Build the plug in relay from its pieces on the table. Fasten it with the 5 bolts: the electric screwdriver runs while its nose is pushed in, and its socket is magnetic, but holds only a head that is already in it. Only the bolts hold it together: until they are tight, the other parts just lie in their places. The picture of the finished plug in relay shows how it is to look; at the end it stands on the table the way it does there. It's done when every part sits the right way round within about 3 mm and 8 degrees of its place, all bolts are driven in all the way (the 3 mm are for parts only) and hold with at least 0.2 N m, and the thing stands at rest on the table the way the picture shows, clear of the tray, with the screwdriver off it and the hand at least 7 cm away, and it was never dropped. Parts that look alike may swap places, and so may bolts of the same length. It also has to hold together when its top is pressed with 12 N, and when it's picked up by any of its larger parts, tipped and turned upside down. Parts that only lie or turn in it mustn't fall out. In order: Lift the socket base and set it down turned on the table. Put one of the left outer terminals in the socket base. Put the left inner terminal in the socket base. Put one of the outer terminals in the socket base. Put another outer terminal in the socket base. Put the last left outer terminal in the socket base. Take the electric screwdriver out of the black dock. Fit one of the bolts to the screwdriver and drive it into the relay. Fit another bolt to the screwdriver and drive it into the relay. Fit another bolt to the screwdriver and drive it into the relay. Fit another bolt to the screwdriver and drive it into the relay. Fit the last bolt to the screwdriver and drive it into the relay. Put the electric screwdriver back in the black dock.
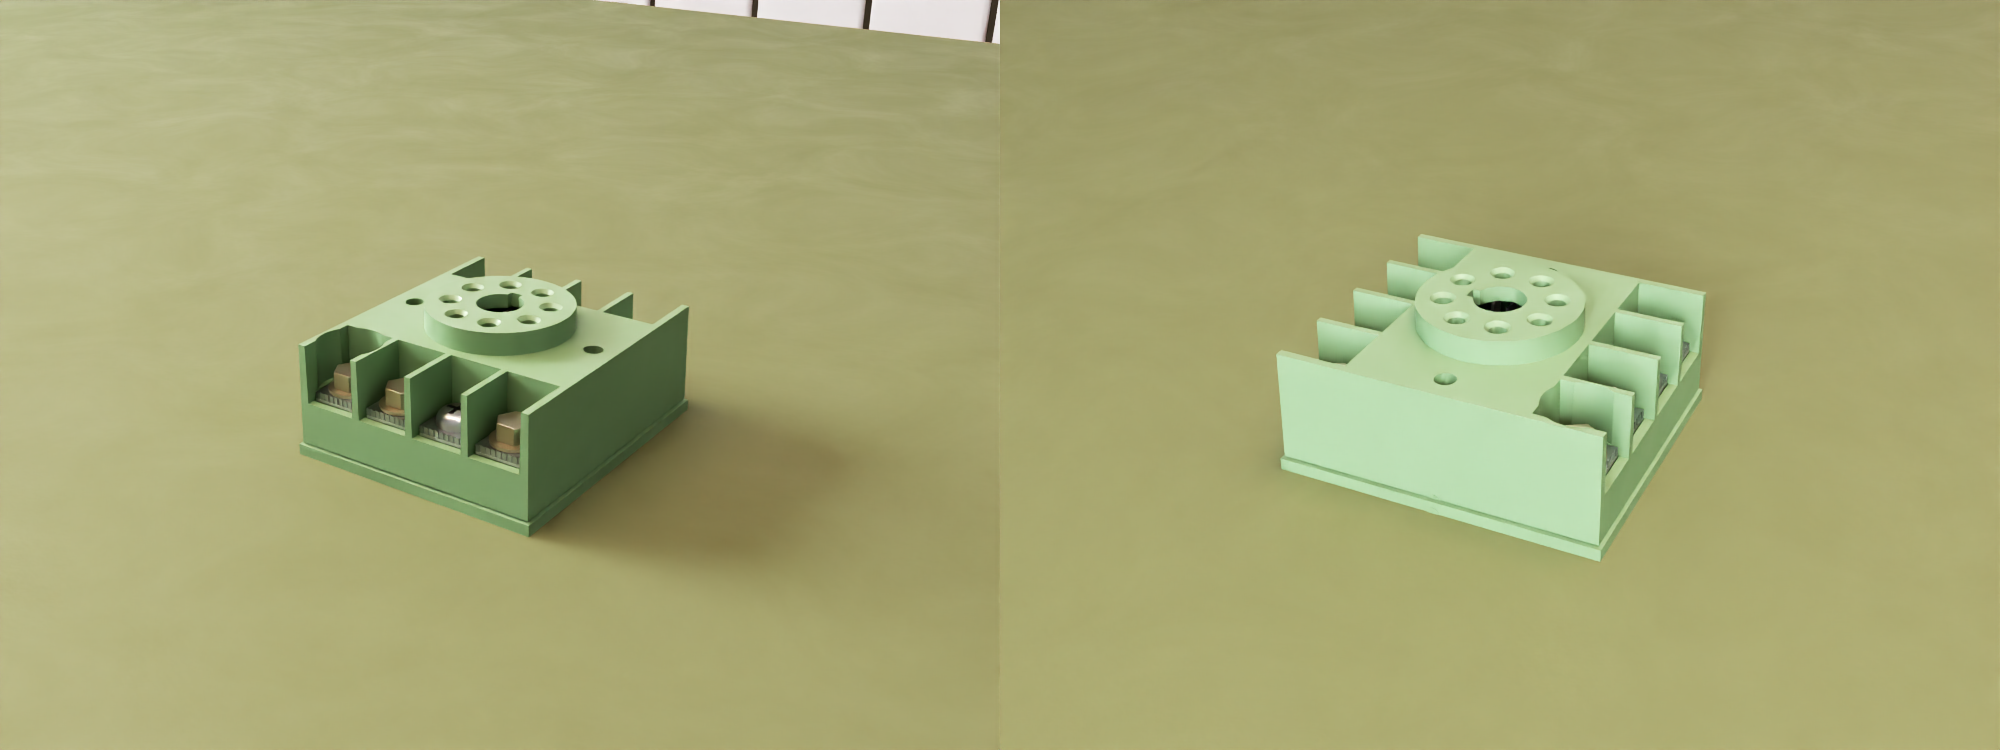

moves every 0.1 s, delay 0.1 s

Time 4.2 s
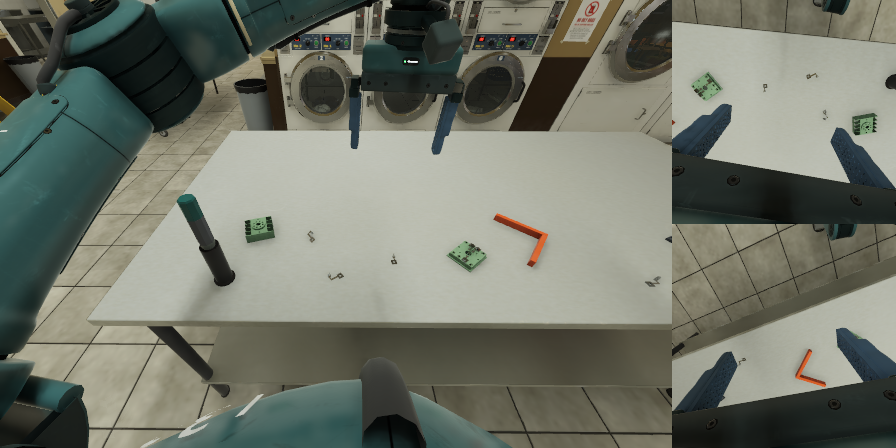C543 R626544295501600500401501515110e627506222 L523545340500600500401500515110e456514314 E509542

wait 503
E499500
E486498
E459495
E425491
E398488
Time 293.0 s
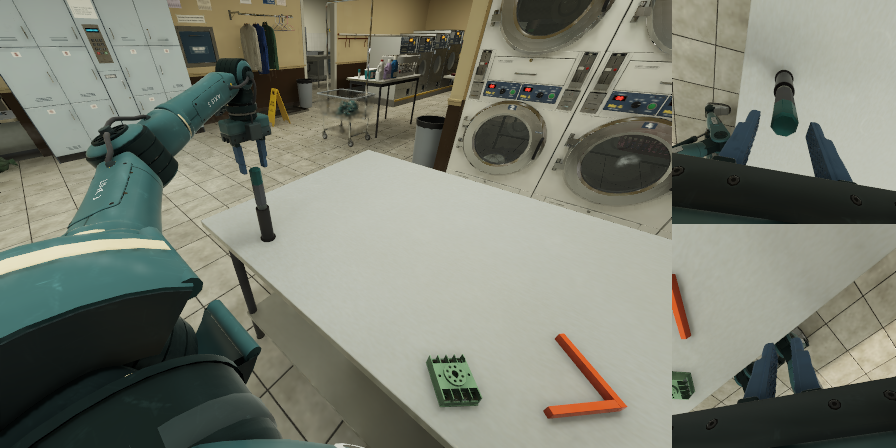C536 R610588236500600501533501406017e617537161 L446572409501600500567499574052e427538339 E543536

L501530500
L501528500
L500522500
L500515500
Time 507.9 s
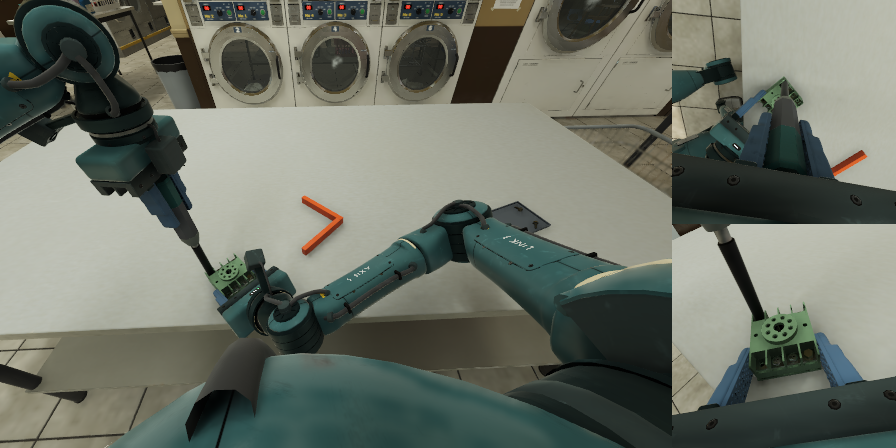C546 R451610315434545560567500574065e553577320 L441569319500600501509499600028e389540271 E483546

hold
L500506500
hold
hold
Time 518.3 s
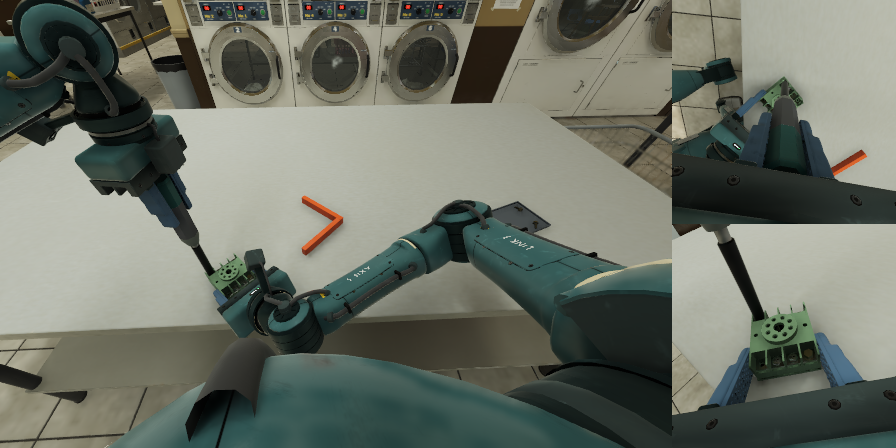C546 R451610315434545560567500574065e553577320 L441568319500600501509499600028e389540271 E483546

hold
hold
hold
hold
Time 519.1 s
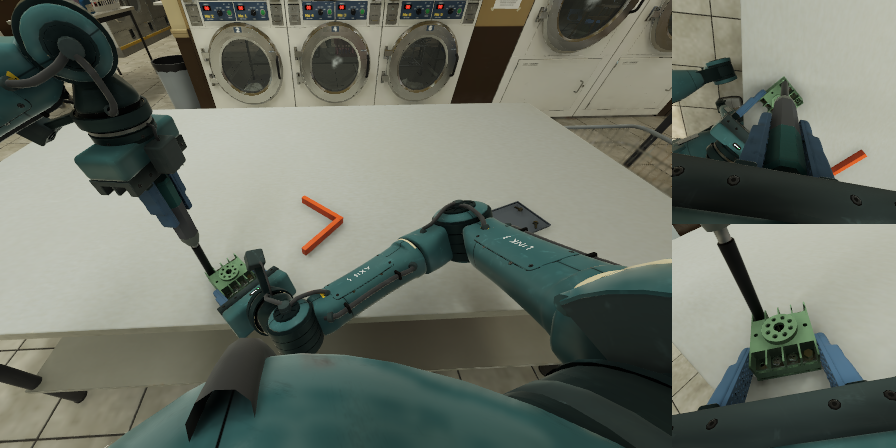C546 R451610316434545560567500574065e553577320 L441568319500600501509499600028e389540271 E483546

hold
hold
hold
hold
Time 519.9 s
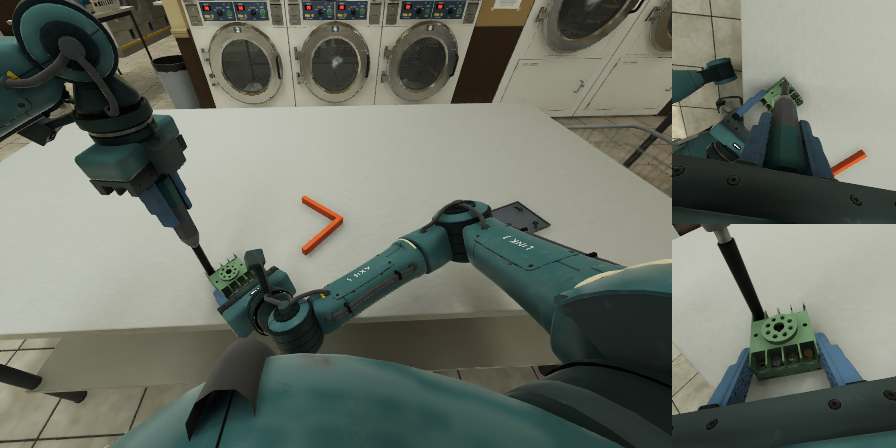C546 R451610315434545560567500574065e553577320 L441568319500600501509499600028e389540271 E483546

hold
hold
hold
hold
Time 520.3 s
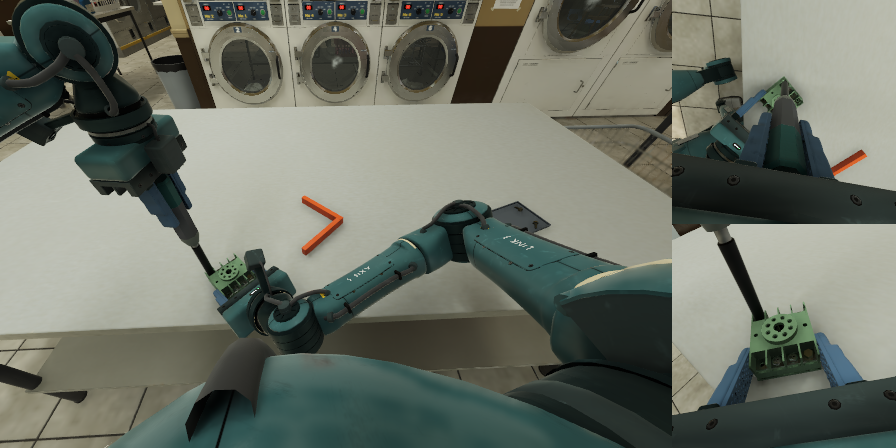C546 R451610315434545560567500574065e553577320 L441568319500600501509499600028e389540271 E483546

hold
hold
hold
hold
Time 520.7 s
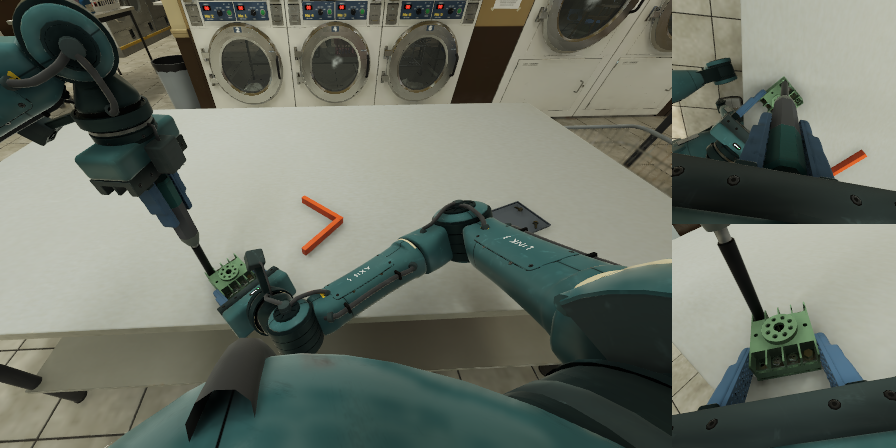C546 R451610315434545560567500574065e553577320 L441568319500600501509499600028e389540271 E483546

hold
hold
hold
hold
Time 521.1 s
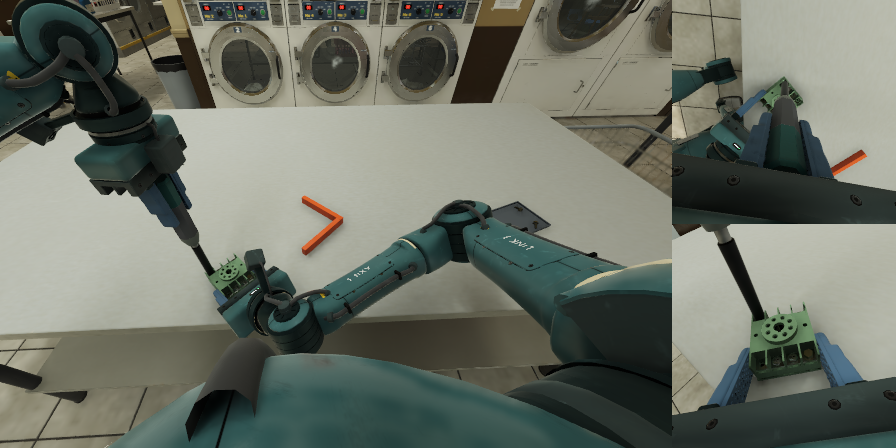C546 R451610315434545560567500574065e553577320 L441568319500600501509499600028e389540271 E483546

hold
hold
hold
hold
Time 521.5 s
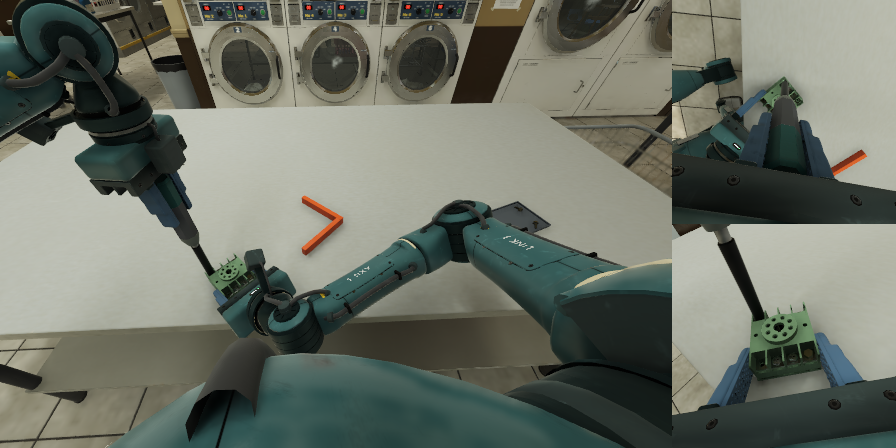C546 R451610315434545560567500574065e553577320 L441568319500600501509499600028e389540271 E483546

hold
hold
hold
hold
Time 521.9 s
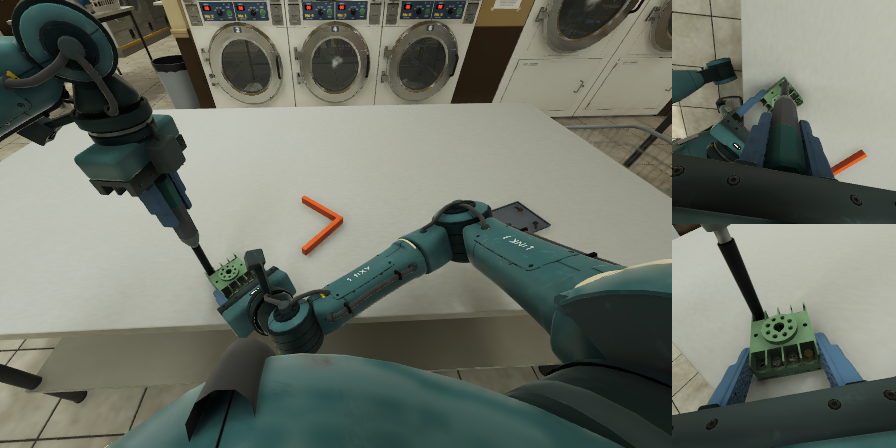C546 R451610315434545560567500574065e553577320 L441568319500600501509499600028e389540271 E483546

hold
hold
hold
L499507500
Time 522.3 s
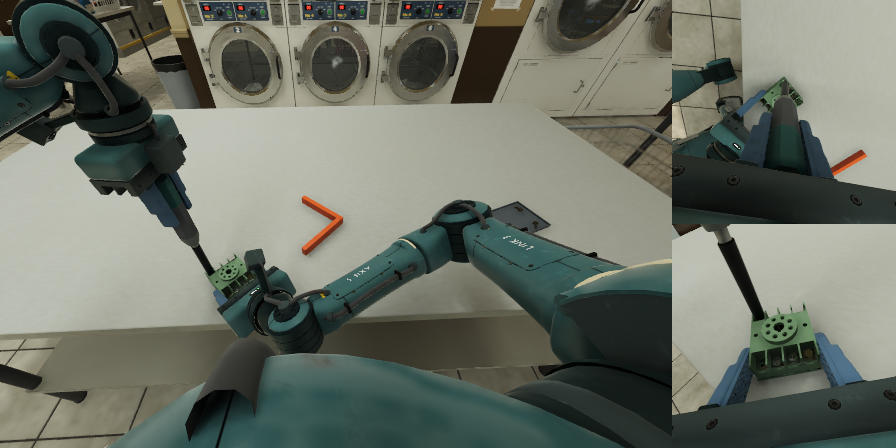C546 R451610315434545560567500574065e553577320 L441568319500600501509499600028e389540271 E483546

hold
hold
hold
hold
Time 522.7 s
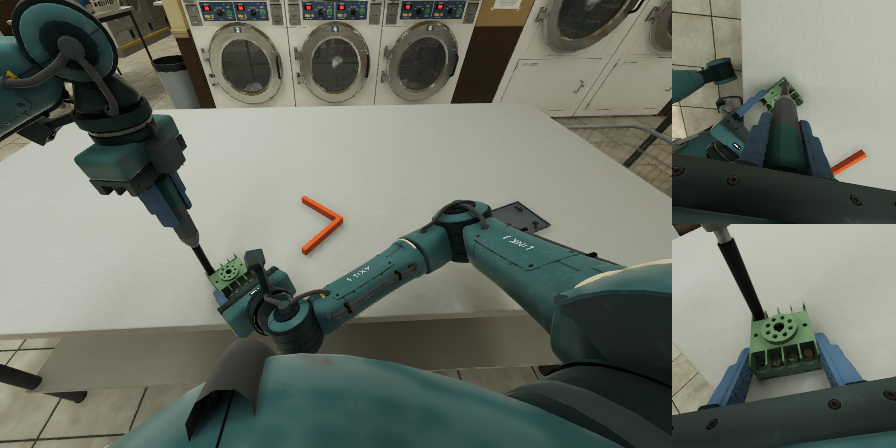C546 R451610315434545560567500574065e553577320 L441568319500600501509499600028e389540271 E483546

hold
hold
hold
hold
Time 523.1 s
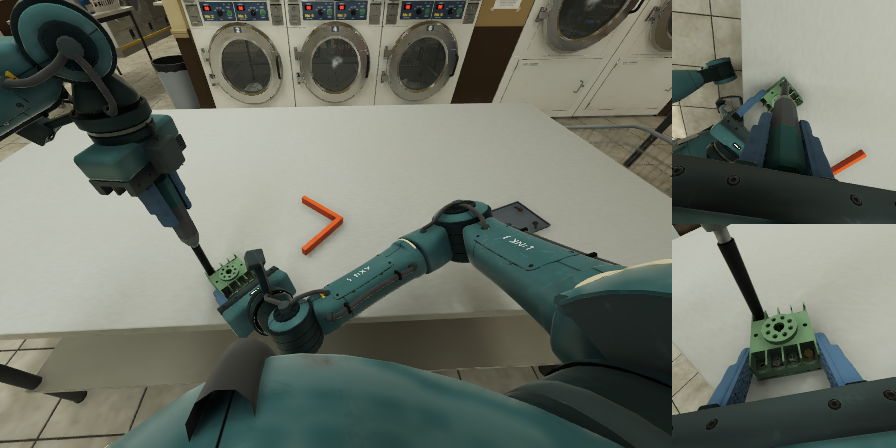C546 R451610316434545560567500574065e553577320 L441568319500600501509499600028e389540271 E483546

hold
hold
hold
hold
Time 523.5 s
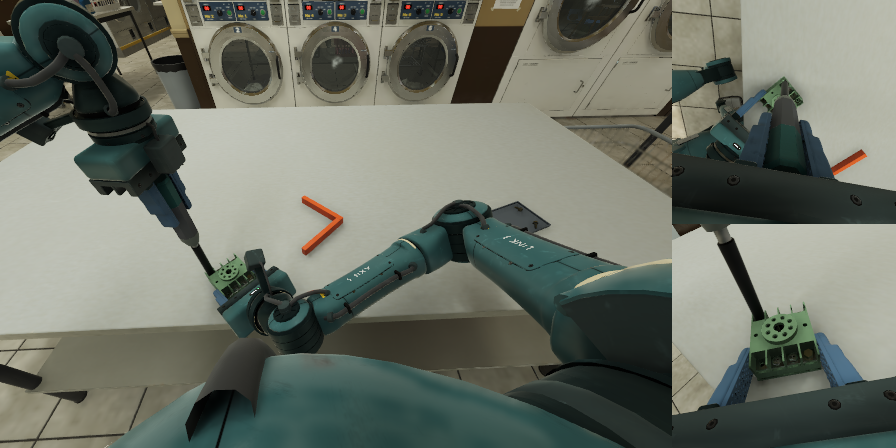C546 R451610315434545560567500574065e553577320 L441568319500600501509499600028e389540271 E483546

hold
hold
hold
hold
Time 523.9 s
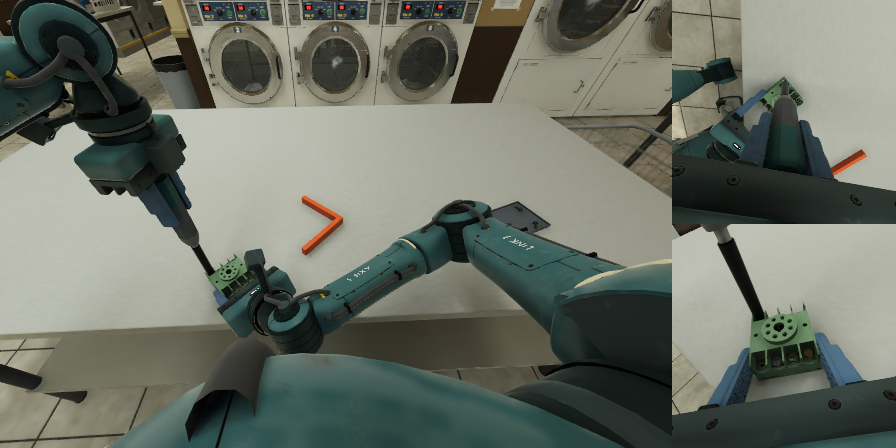C546 R451610315434545560567500574065e553577320 L441568319500600501509499600028e389540271 E483546

hold
hold
L500507500
hold
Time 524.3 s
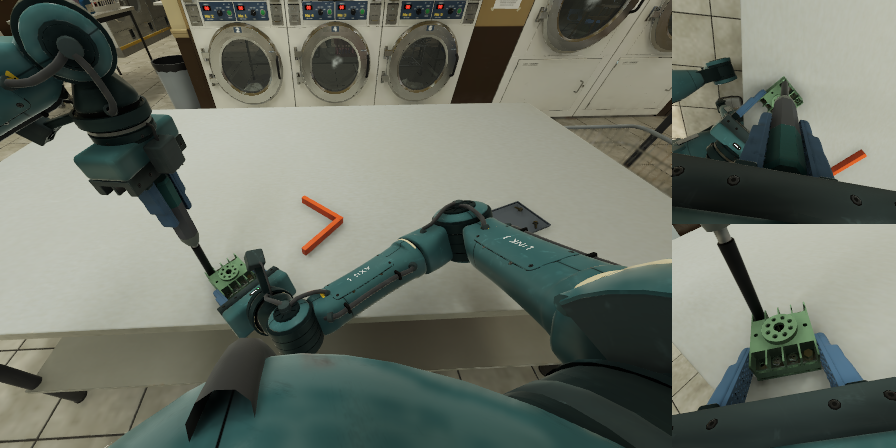C546 R451610316434545560567500574065e553577320 L441568319500600501509499600028e389540271 E483546

hold
hold
hold
hold
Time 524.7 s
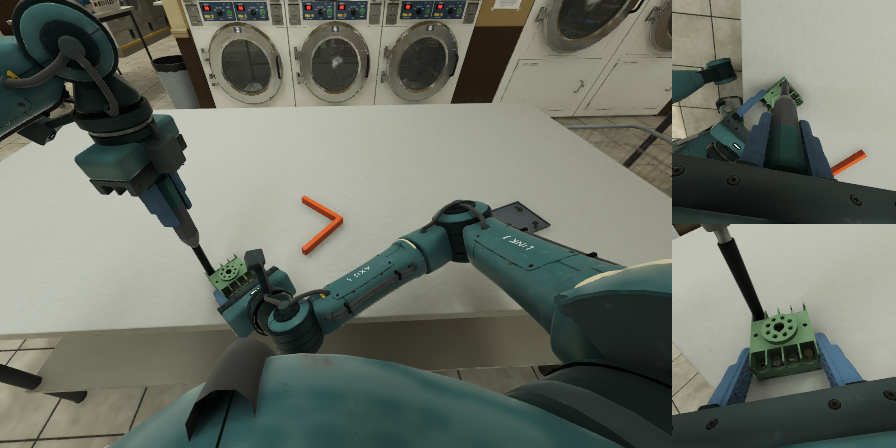C546 R451610316434545560567500574065e553577320 L441568319500600501509499600028e389540271 E483546

hold
hold
hold
hold
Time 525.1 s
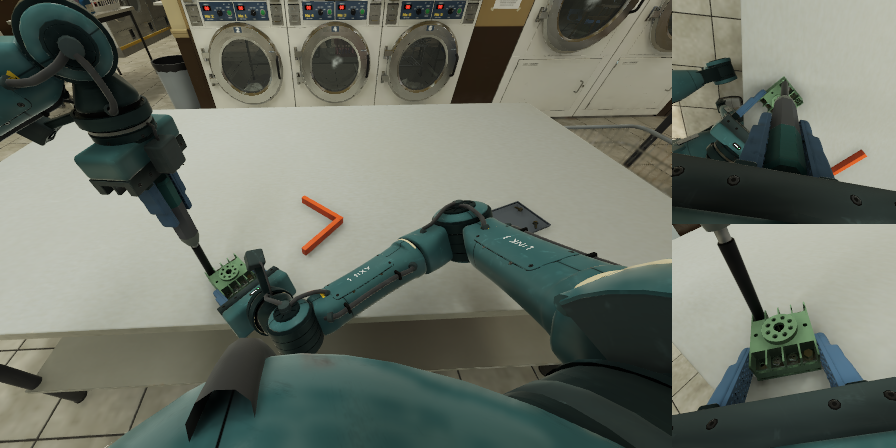C546 R451610316434545560567500574065e553577320 L441568319500600501509499600028e389540271 E483546

hold
hold
hold
hold
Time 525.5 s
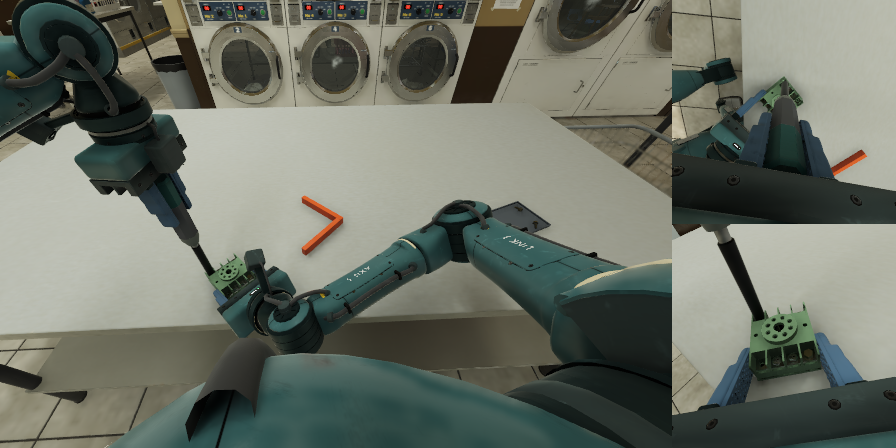C546 R451610315434545560567500574065e553577320 L441568319500600501509499600028e389540271 E483546

hold
hold
hold
hold
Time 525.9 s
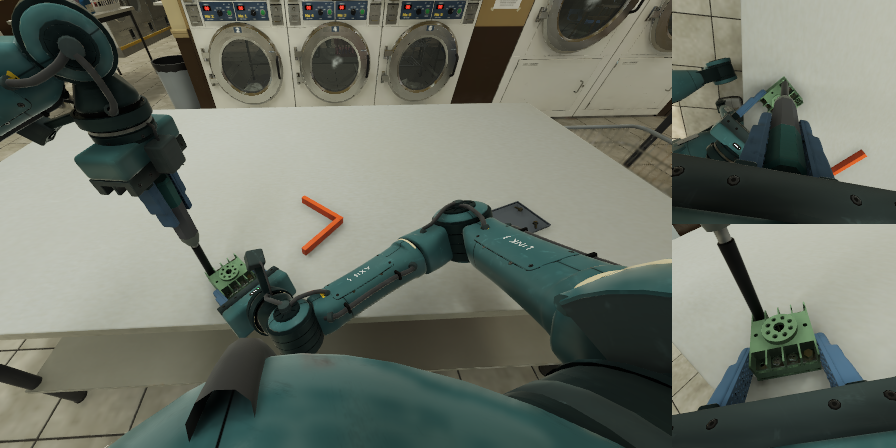C546 R451610316434545560567500574065e553577320 L441568319500600501509499600028e389540271 E483546

hold
hold
hold
hold
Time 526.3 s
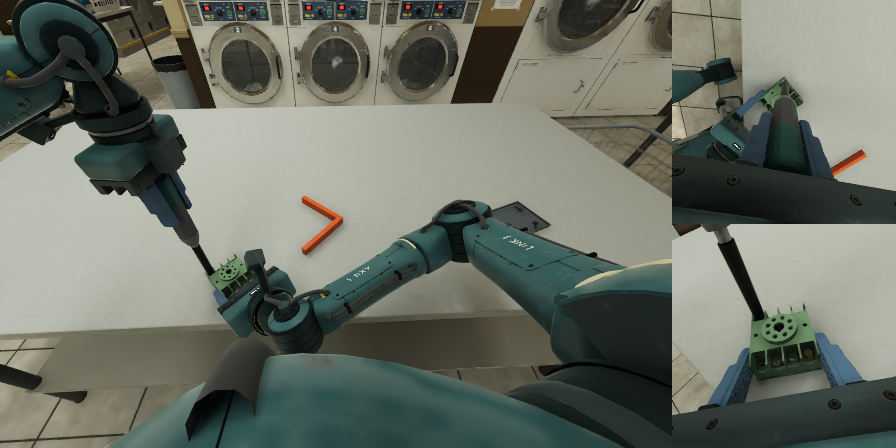C546 R451610315434545560567500574065e553577320 L441568319500600501509499600028e389540271 E483546

hold
hold
hold
hold
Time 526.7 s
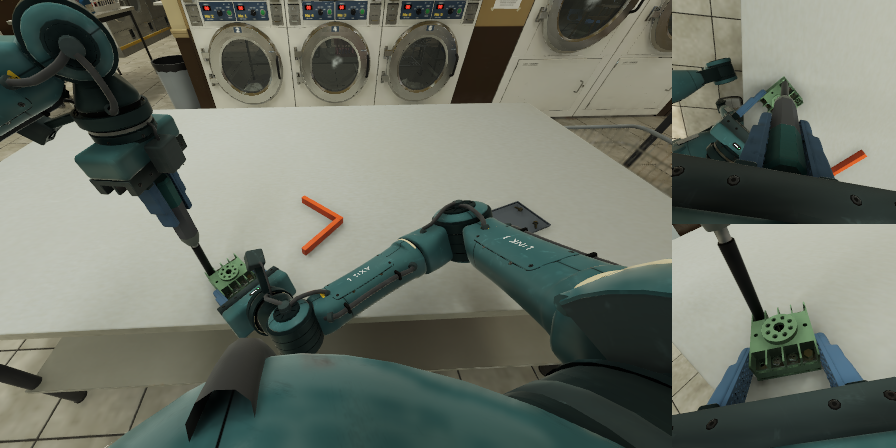C546 R451610315434545560567500574065e553577320 L441568319500600501509499600028e389540271 E483546

hold
hold
hold
hold
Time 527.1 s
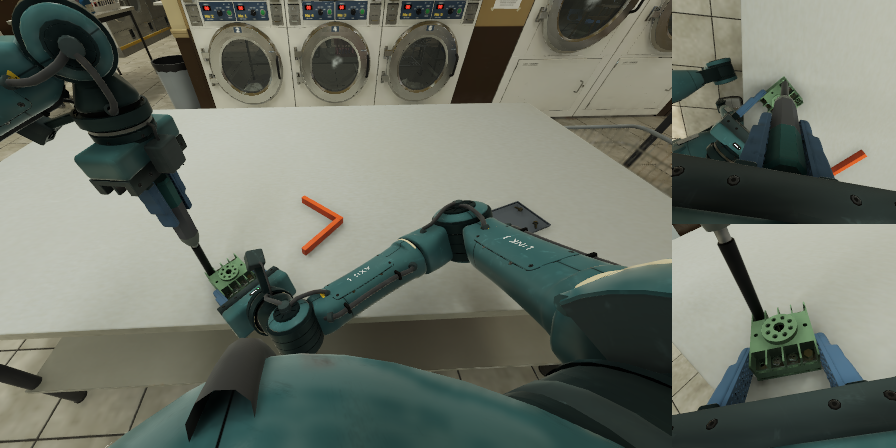C546 R451610315434545560567500574065e553577320 L441568319500600501509499600028e389540271 E483546

hold
hold
hold
hold
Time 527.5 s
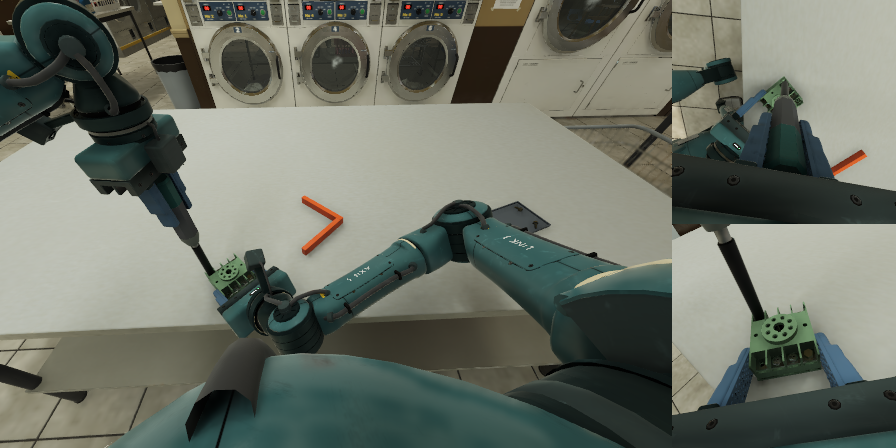C546 R451610315434545560567500574065e553577320 L441568319500600501509499600028e389539271 E483546

hold
hold
hold
hold
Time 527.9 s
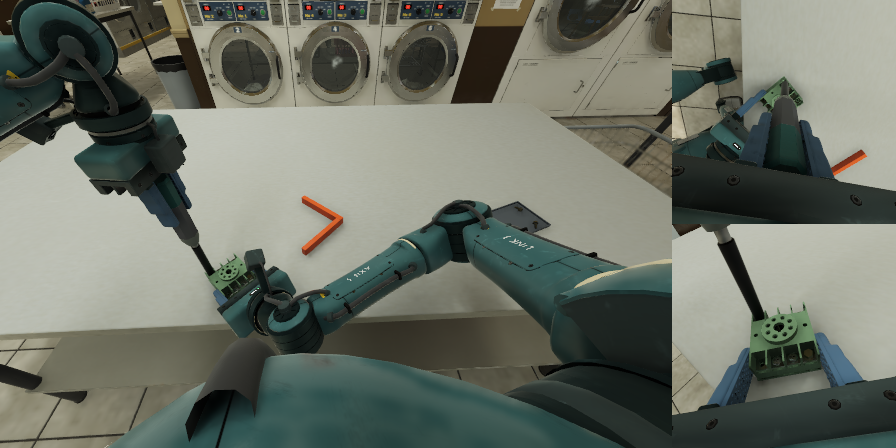C546 R451610316434545560567500574065e553577320 L441568319500600501509499600027e389540271 E483546

hold
hold
hold
hold
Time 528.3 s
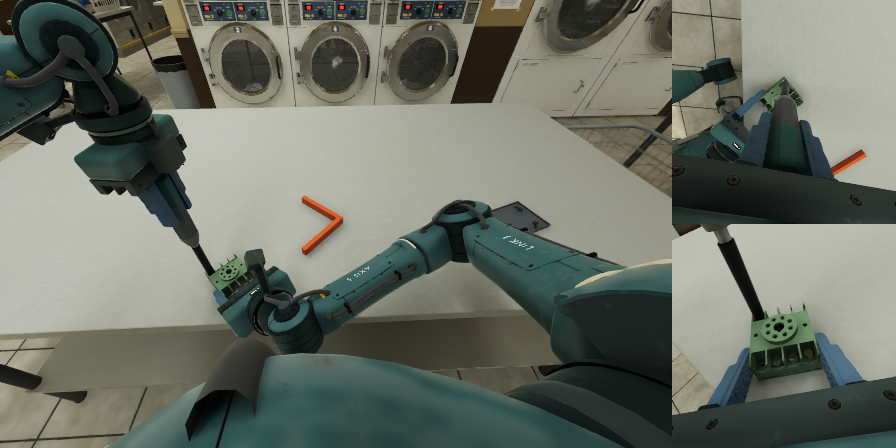C546 R451610315434545560567500574065e553577320 L441568319500600501509499600028e389539271 E483546

hold
hold
hold
hold
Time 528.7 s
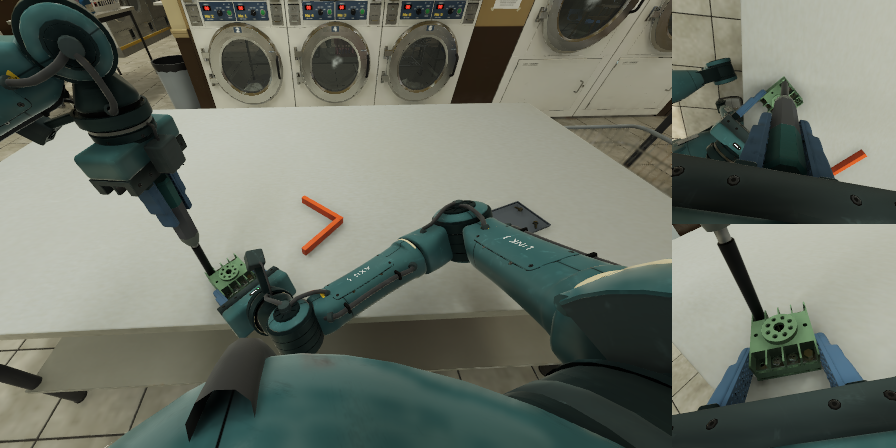C546 R451610316434545560567500574065e553577320 L441568319500600501509499600028e389539271 E483546

hold
hold
hold
hold
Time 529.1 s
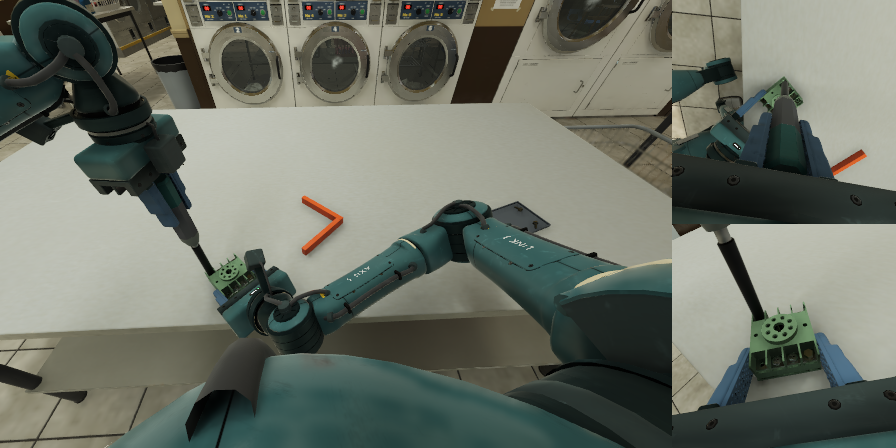C546 R451610316434545560567500574065e553577320 L441568319500600501509499600028e389540271 E483546

hold
hold
hold
hold
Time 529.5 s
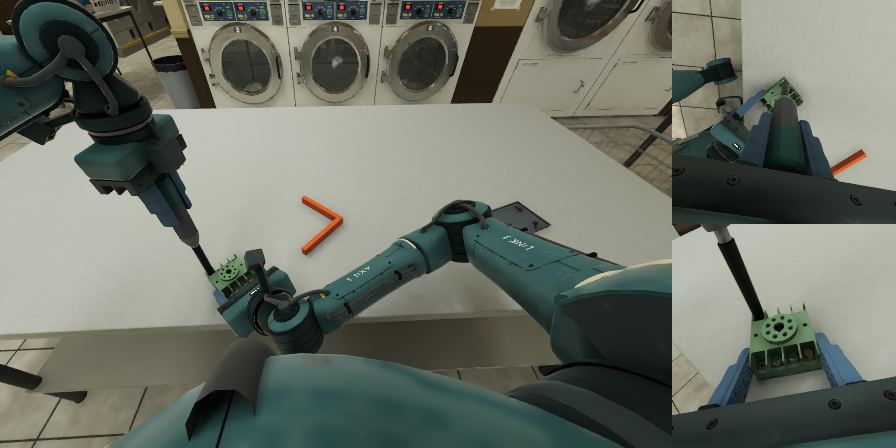C546 R451610315434545560567500574065e553577320 L441568319500600501509499600028e389539271 E483546

hold
hold
hold
hold
